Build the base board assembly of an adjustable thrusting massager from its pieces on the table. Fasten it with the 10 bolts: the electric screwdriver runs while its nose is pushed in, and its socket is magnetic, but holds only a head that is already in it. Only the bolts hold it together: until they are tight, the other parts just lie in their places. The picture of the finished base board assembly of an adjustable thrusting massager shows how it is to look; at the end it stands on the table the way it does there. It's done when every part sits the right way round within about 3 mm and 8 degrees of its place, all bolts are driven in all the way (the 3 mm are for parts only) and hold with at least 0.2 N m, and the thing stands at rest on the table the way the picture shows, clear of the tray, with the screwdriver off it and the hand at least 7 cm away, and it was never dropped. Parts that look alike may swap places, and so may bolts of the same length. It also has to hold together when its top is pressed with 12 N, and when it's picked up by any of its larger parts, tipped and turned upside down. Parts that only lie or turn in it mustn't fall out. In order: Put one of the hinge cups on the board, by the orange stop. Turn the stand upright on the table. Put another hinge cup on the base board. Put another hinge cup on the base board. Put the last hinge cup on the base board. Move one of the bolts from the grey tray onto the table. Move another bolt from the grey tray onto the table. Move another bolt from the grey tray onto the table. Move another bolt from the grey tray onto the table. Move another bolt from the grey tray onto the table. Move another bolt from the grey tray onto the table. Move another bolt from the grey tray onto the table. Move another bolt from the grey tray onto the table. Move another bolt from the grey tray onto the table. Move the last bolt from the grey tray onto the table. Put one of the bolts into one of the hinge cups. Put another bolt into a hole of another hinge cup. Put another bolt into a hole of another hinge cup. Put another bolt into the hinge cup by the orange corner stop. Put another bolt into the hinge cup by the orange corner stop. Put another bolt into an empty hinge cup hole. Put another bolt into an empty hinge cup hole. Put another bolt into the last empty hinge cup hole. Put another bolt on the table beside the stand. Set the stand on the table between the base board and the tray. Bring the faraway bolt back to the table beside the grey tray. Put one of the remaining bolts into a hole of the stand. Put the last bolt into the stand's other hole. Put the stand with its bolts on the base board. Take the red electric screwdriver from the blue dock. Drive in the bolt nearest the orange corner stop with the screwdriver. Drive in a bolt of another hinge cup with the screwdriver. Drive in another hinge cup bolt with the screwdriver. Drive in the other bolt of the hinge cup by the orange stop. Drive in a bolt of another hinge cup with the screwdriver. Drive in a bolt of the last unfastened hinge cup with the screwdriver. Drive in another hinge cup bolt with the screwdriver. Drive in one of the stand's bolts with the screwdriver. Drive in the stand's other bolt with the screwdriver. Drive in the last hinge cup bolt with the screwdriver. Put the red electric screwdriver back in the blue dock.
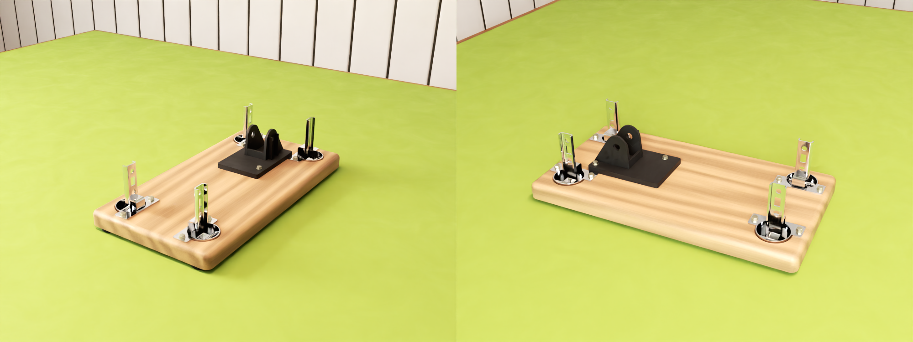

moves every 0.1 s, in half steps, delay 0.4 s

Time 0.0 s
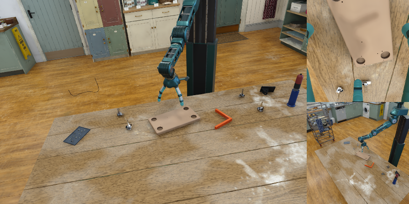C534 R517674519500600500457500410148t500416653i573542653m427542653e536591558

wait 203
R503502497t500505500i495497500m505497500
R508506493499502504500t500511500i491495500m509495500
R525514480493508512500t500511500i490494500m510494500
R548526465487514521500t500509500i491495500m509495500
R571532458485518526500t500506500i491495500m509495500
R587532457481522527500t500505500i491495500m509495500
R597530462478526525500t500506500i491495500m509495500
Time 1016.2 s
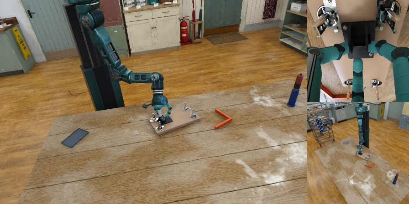C534 R501698506515599500522497598027t500478652i521512653m483510652e437638552

R502500499t500498500m498501500
Rt500498500m497502500
Rm498501500
R502500501
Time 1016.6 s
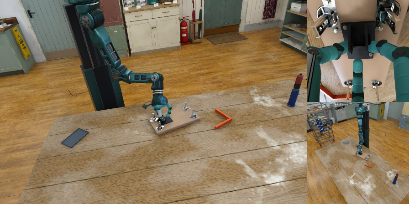C534 R501698506515599500522497598031t500476653i522513652m481511652e437639552

Rt500499500i501501500m499501500
Rt500498500i502501500m497501500
Rt500498500
hold
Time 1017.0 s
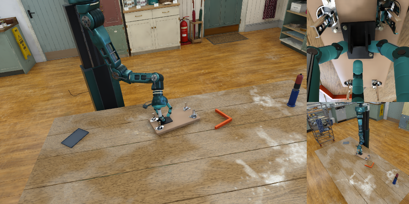C534 R501699506515599500522497598035t500474653i523513653m478513652e437638552

Rt500499500i501501500
R502500499t500498500i502501500m498501500
Rt500498500
hold
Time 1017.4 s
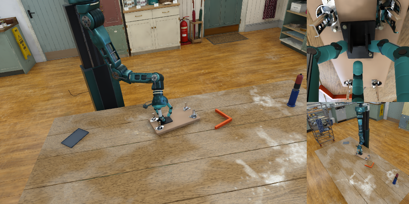C534 R502699506515599500522497598039t500472653i524514653m476514652e437638552

Rt500499500i501501500m499501500
Rt500496500i504502500m496502500
hold
R501500502
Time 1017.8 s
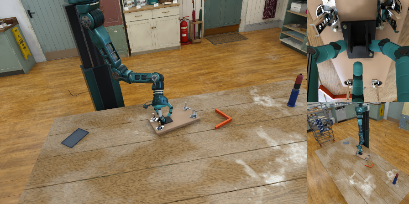C534 R502699506515599500522497598043t500470653i526515653m474515652e437638552

hold
R500500500
hold
hold
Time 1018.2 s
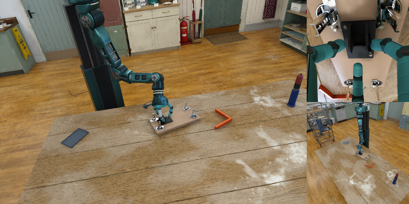C534 R502699506515599500522497598050t500467653i529516653m471517652e437638552

hold
hold
hold
hold
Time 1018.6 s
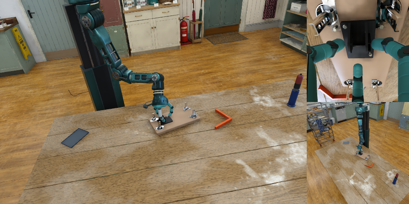C534 R502699506515599500522497598052t500466653i530517653m470517652e437638552

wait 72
R500494500
R500488500
R500478500
R501466502
R501458502
R500458500
R502468499
